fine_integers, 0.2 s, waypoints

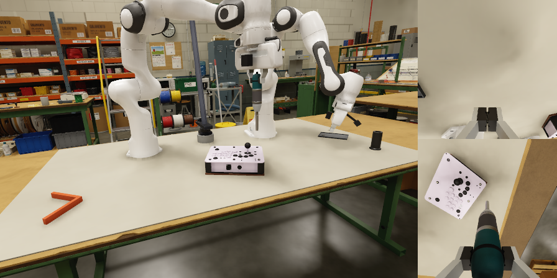R 559 26 1130, 0 1 -100, 98 17 0, 34. L 374 570 843, -13 -27 -95, 71 -70 10, 2. Camera 1278 -384 1172, -91 29 -29, 32 95 -5
55884,2577,113014,-20168,-24010,-130,3354,37433,56954,84296,26991,11120,-3302,180

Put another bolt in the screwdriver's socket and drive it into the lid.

56180,2254,113093,-20213,-24089,-69,0,41019,48065,85759,25037,11302,-5256,0
